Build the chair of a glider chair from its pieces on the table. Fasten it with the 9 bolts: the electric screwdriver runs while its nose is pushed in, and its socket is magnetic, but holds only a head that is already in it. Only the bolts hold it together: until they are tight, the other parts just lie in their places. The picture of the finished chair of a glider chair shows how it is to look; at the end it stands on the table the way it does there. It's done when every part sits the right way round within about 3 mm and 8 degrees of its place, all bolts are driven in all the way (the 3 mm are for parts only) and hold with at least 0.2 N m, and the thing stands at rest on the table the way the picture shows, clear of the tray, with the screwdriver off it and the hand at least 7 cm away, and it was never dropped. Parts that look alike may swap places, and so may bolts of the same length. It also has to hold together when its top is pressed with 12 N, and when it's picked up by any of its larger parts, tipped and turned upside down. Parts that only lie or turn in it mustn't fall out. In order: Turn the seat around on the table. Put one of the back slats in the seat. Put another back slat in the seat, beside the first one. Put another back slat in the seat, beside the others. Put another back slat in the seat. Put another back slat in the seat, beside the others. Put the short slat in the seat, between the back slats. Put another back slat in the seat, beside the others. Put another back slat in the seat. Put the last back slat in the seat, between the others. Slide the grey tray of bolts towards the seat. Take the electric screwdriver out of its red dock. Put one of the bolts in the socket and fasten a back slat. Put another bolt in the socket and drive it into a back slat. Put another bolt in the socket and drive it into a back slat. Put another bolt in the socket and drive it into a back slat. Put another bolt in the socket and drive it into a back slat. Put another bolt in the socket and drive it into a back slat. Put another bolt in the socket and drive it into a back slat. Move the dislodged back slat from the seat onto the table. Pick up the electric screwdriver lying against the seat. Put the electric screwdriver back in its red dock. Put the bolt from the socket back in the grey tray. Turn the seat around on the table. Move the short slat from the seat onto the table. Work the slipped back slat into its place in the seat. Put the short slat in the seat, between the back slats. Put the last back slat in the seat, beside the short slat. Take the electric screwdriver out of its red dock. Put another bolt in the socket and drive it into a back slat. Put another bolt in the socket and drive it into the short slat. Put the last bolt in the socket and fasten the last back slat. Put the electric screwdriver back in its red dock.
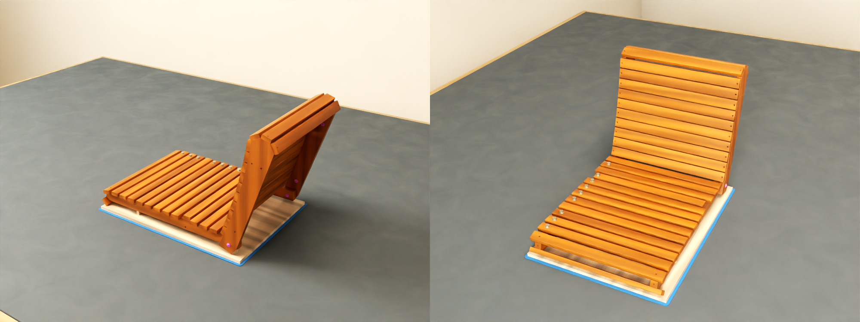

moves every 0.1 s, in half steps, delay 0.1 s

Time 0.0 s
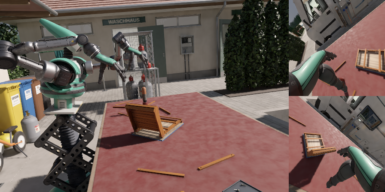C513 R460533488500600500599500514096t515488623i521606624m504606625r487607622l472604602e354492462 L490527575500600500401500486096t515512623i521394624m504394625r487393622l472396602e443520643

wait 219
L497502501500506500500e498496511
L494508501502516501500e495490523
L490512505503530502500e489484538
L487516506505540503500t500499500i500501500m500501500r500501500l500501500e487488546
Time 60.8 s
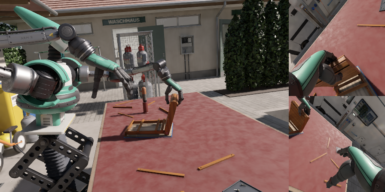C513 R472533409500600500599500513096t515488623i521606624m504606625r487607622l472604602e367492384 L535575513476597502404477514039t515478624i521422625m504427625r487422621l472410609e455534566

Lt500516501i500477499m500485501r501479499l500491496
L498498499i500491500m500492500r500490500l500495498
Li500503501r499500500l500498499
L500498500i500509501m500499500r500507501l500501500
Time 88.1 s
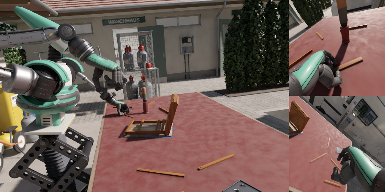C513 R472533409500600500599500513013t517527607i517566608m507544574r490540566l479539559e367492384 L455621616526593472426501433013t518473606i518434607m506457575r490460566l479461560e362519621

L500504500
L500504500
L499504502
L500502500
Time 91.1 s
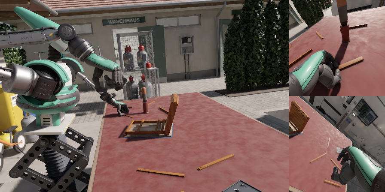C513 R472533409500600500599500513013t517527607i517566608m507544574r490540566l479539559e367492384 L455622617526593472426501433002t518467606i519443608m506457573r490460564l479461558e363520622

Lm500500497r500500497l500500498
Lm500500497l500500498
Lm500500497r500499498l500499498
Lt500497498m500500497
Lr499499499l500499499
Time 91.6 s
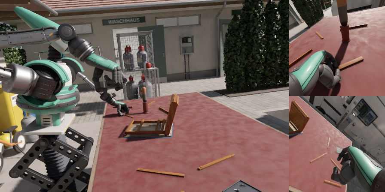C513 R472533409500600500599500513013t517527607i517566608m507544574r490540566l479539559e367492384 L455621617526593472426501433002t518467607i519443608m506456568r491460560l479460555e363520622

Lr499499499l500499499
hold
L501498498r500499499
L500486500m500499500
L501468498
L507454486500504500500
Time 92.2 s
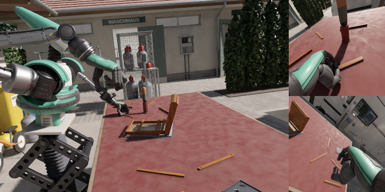C513 R472533409500600500599500513013t517527607i517566608m507544574r490540566l479539559e367492384 L455621616526593472426501433002t518467607i519443609m506456567r490459559l478459554e362519622

L517446463500512500500
L531452439502520501500
L544464419502526501500
L551476404502530501500
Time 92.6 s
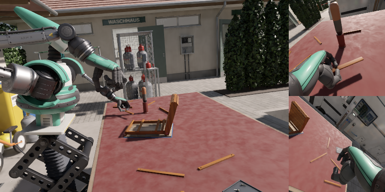C513 R472533409500600500599500513013t517527607i517566608m507544574r490540566l479539559e367492384 L458611610524593471421501438002t518467607i519443609m506456566r490458559l478459554e361515621

L553482401503532499500
L553486401503532499500
L553486401500532500500
L551486400500532500500i501504497
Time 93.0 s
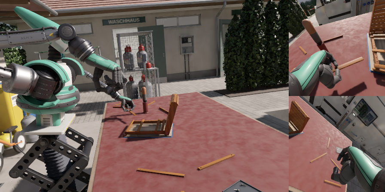C513 R472533409500600500599500513013t517527607i517566608m507544574r490540566l479539559e367492384 L468607591517593469410502456002t518467607i519443609m506456566r490458559l478459554e370519623

L553486401502532501500
L552486402503532499500t500497499
L552486402503532499500
L551488404503530499500
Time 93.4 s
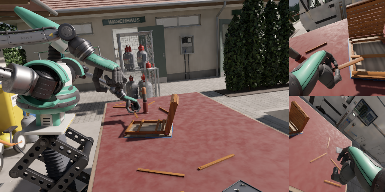C513 R472533409500600500599500513013t517527607i517566608m507544574r490540566l479539559e367492384 L478605571509594467403501478002t518467607i519443608m506456567r490458559l478459554e382530625

L550488401502530501500e585550484
L549488408502530501500i500504498
L545490413503528499500
L540496421501524498500t500497498
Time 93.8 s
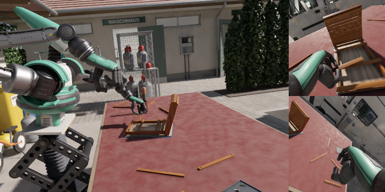C513 R472533409500600500599500513013t517527607i517566608m507544574r490540566l479539559e367493384 L488603551501594467400501499002t518467607i519443608m506456567r490458559l478459554e399541621

L534502429500522500500
L526514445500518500500
L519522460500512500500
L510528478501506498500
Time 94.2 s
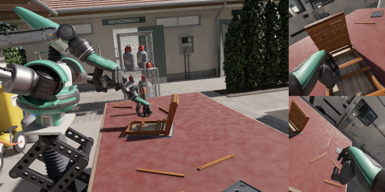C513 R472533409500600500599500513013t517527607i517566608m507544574r490540566l479539559e367493384 L495603537496595468401500515002t518467607i518443608m506456567r490458559l478459554e412547615

L504526491
L500518500
L499508502
hold
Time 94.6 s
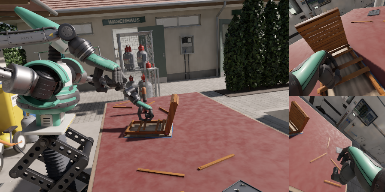C513 R472533409500600500599500513013t517527607i517566608m507544574r490540566l479539559e367493384 L496608534495595469402501518002t518467607i518443608m506456567r490458559l478459554e414550613

hold
hold
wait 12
Li501503499
hold
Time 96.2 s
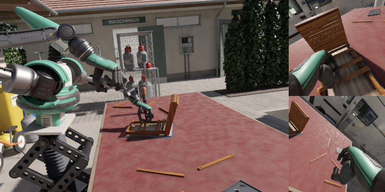C513 R472533409500600500599500513013t517527607i517566608m507544574r490540566l479539559e367493384 L496608534495595469402501517002t518467607i518443608m506456567r490458559l478459554e414550613

hold
hold
Li500504498
hold
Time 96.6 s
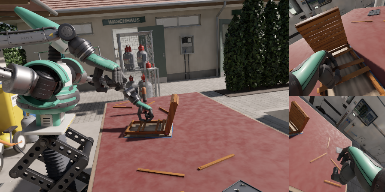C513 R472533409500600500599500513013t517527607i517566608m507544574r490540566l479539559e367493384 L496608534495595469402501517002t518466607i519443608m506456567r490458559l478459554e414550613

hold
hold
L500500500499500502500
L503506499496502509500
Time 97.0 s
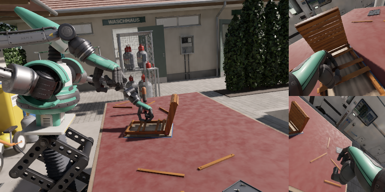C513 R472533409500600500599500513013t517527607i517566608m507544574r490540566l479539559e367493384 L496608534495595469402501517002t518466607i518443608m506456567r490458559l478459554e414550613

L506512499492504519500
L504514498493504517500
L501512498
L500508500
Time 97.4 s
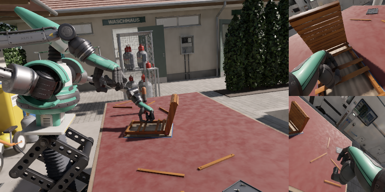C513 R472533409500600500599500513013t517527607i517566608m507544574r490540566l479539559e367493384 L496611534485593465402492520002t518466607i518443608m506456567r490458559l478459554e416550612

L500506500
L500504500
L500504500
hold
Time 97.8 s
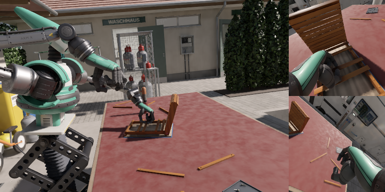C513 R472533409500600500599500513013t517527607i517566608m507544574r490540566l479539559e367493384 L496612534485593465402492520002t518466607i518443608m506456567r490458559l478459554e417551611

L498502499503500499500
hold
hold
hold
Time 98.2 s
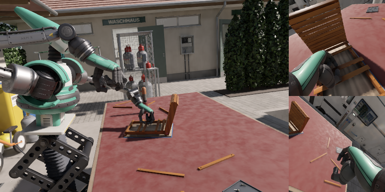C513 R472533409500600500599500513013t517527607i517566608m507544574r490540566l479539559e367493384 L496612534486593466402492519002t518466607i518443608m506456567r490458559l478459554e417551611

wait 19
L502498501
L501498503500498500500
L501498503500496500500
L499498502
hold
L500500500503500499500
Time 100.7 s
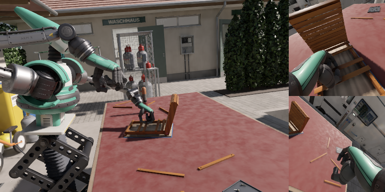C513 R472533409500600500599500513013t517527607i517566608m507544574r490540566l479539559e367493384 L496612534486593466402492518002t518466607i518443608m506456567r490458559l478459554e417551611

hold
L498500499503500499500
hold
hold
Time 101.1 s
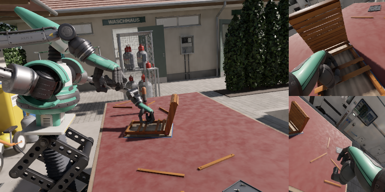C513 R472533409500600500599500513013t517527607i517566608m507544574r490540566l479539559e367493384 L496612534487594468402492517002t518466607i518443608m506456567r490458559l478459554e417551611

L500500500
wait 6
Lt499498499i501505497
hold
hold
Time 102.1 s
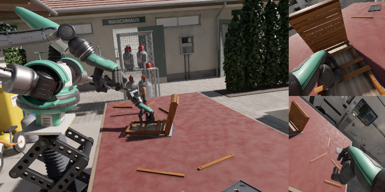C513 R472533409500600500599500513013t517527607i517566608m507544574r490540566l479539559e367493384 L496612534487594468402492517002t517467607i518443608m506456567r490458559l478459554e417551611

Li501504498
Lt500497498
hold
hold
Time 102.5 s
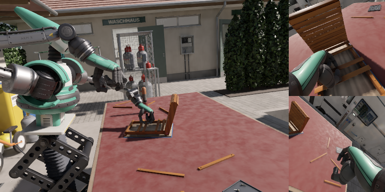C513 R472533409500600500599500513013t517527607i517566608m507544574r490540566l479539559e367493384 L496612534487594468402492517002t517467607i519444608m506456567r490458559l478459554e417551611

hold
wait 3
Lt500498499i500503499
Lt500499500i500501500
Lt500501500i500499500
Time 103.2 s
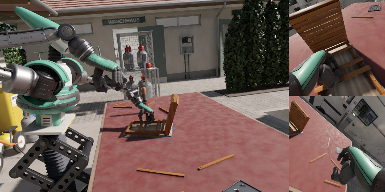C513 R472533409500600500599500513013t517527607i517566608m507544574r490540566l479539559e367493384 L496612534487594468402492517002t517467607i519443608m506456567r490458559l478459554e417551611

Lt500502500i500498500
Lt500503500i500497500
Lt500501500i499496500m500501503r500500502l500500502
Lm500501505r500500503l501502503
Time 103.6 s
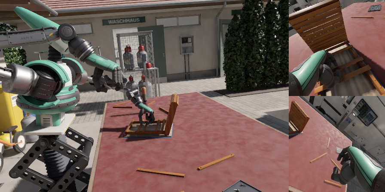C513 R472533409500600500599500513013t517527607i517566608m507544574r490540566l479539559e367493384 L496612534487594468402492517006t517469607i519441608m506456567r490458559l478459554e417551611

Lm500500505r500500504l500502503
Lt500499500i500499500m500500502l501502503
Lm500500502r500500502l500500502
Lt500499499m500500502r500500502
Ll500500501
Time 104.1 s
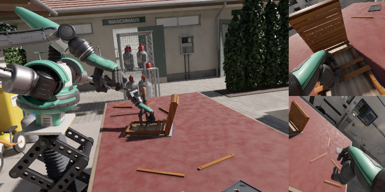C513 R472533409500600500599500513013t517527607i517566608m507544574r490540566l479539559e367493384 L496612534487594468402492517006t517468607i518438608m506457572r490459564l479461558e417551611

Lm500500502l500500501
Lr500501501
hold
Lr500501501
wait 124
R508500495503504499500 L500494500e503490502
R523500486511508498500e518516480 L500484500
R541504477518516498500e531524470 L502472504
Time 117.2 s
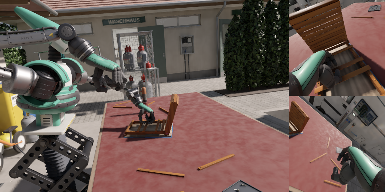C513 R473533409500600500599500513013t517527607i517566608m507544574r490540566l479539559e367493384 L496612534487594468402492517005t517468606i518438608m506457574r490460566l478461559e417551611

R558510466525524498500 L506466509502498501500
R574522460530530498500 L513466520503494499500
R585532458533532500500 L522468536504492498500
R593544460534534503500 L529476550506490499500
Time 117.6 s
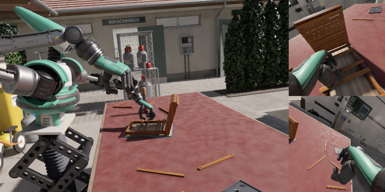C513 R486536402503598519600498495013t517527607i517566608m507544574r490540566l479539559e379496377 L498605537488594469401492515005t517468606i518438608m506457574r490460566l478461559e417547613

R592556465533536507500 L537480560506488499500
R591566471531536508500 L539486564507486500500
R588572479525534509500 L539488564507486500500
R585576487522532510500 L538486566508486498500
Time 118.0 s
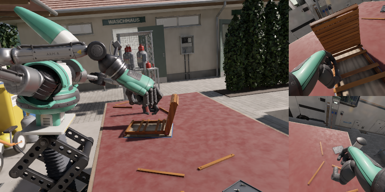C513 R502545397505592538597506475013t517527607i517566608m507544574r490540566l479539559e391500373 L504602547491595471401493508005t517468606i518438608m506457574r490460566l478461559e416545614

R580580495518530512500 L540486567507486497500
R574584503516530513500 L540486567507486497500
R574584510513528513500 L539488564506486499500
R571586515510528514500 L539488564508486498500
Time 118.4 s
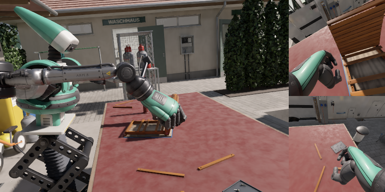C513 R518561396506587550589518457013t517527607i517566608m507544574r490540566l479539559e409513370 L512599560494597475400493498005t517468606i518438608m506457574r490460566l478461559e417543614

R568590521508526513500 L538486566508484498500
R566590527506526513500 L538486566508484498500
R564588534501526513500 L538486566507486497500e515488495
R562586541497526512500 L538488563507486497500
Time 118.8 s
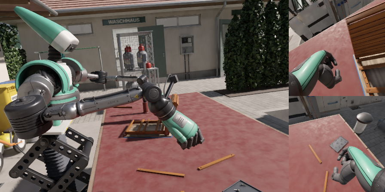C513 R532579400507583555577530444013t517527607i517566608m507544574r490540566l479539559e424539375 L520597574497598479401495487005t517468606i518438608m506457574r490460566l478461559e419542613

R560586544493524510500 L538488563507486497500
R559582548492524509500 L534490561508486498500
R560578554488524507500 L534490558508488498500
R562574559483524503500 L531490551506490499500
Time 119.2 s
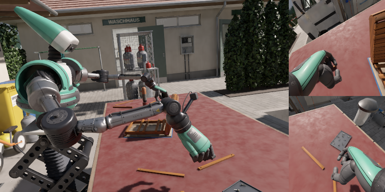C513 R545598409509586551563535430013t517527607i517566608m507544574r490540566l479539559e442554391 L529595588501599484403497476005t517468606i518438608m506457574r490460566l478461559e423541611

R565568564478524500500 L529490547504490498500
R568552568476524494500 L526492541504490498500
R568534571474522488500 L523492539506492499500
R563518568473520482500 L520494532506494499500
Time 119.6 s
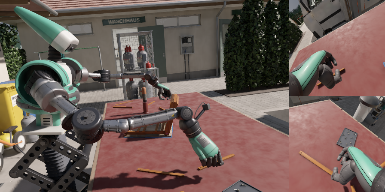C513 R557610420514591539552527419013t517527607i517566608m507544574r490540566l479539559e452558405 L534593596502599487404498470005t517468606i518438608m506457574r490460566l478461559e425540609

R559506563474516481500 L516494527504494498500
R549502553477512480500 L513494520503494499500
R538508541483508482500 L512494518503496499500
R523516527490504486500 L508496513
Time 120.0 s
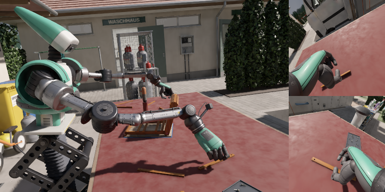C513 R569613431528594522544507411013t517527607i517566608m507544574r490540566l479539559e461557423 L538592602503599489406499466005t517468606i518438608m506457574r490460566l478461559e428540607

R511522512495502492500 L504498505501498498500
R503518502 L500498500
R500510500
hold
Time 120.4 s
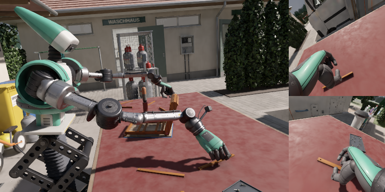C513 R572617435534593517543501410013t517527607i517566608m507544574r490540566l479539559e463557430 L539592603504599490406500465005t517468606i518438608m506457574r490460566l478461559e429540607

hold
hold
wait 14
R498500499
R497504498498500499500
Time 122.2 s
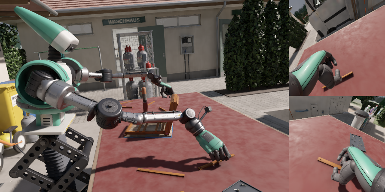C513 R572618435534593517543500410013t517527607i517566608m507544574r490540566l479539559e463557430 L539592603504599490406500465005t517468606i518438608m506457574r490460566l478461559e429540607

R496508495
R498510496
R499510497
R499510502
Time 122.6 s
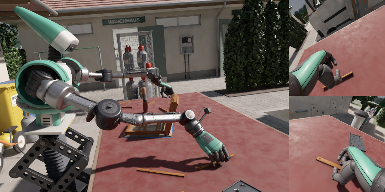C513 R572619434534593516543500410013t517527607i517566608m507544574r490540566l479539559e462558429 L539592603504599490406500465005t517468606i518438608m506457574r490460566l478461559e429540607

R499510502
R498508499
R498506499
R498504499
